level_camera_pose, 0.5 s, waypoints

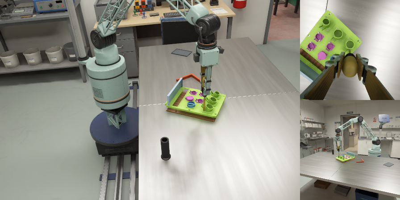R 224 756 1156, 0 100 1, 13 1 -99, 34. Base. Camera 1708, -5 57 82, 100 9 0
R556689539500600501513501401034 B500500500

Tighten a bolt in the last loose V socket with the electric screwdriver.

R555684541500600501513501401025
